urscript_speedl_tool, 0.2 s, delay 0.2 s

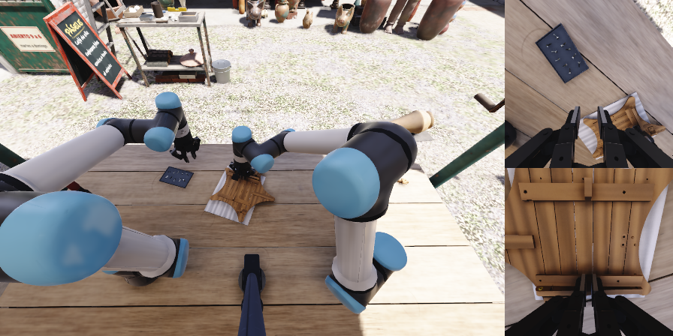R -48 800 534, -3 100 0, -94 -3 33, 7. L -275 665 544, -1 100 0, 76 1 65, 26. Camera 855, 0 81 59, 100 0 0

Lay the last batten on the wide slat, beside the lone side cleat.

speedl(in_tool([0.001, 0.001, 0.016, 0.00, 0.00, 0.00]), a=5) # right
rq_move(255) # right
speedl(in_tool([0.000, 0.000, 0.000, 0.00, 0.00, 0.00]), a=5) # left
rq_move(178) # left
